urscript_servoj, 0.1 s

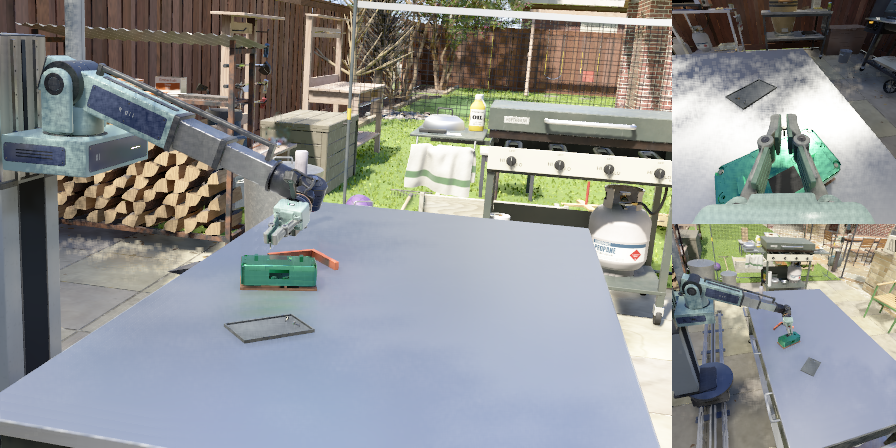R joints 2 71 111 111 -73 -91 -72, 660 -241 117, -13 -95 -28, -99 13 3, 6. Torso joints 675. Base. Camera 1143 -1906 555, -20 95 -23, 98 21 5
servoj([0.0393, 1.2336, 0.111, 0.111, -1.2805, -1.5839, -1.2518])
rq_move(239)
set_torso([0.675])
set_base([0.000, 0.000, 0.0000])

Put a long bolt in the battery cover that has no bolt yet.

servoj([0.0020, 1.1928, 0.119, 0.119, -1.3408, -1.7018, -1.1990])
rq_move(255)
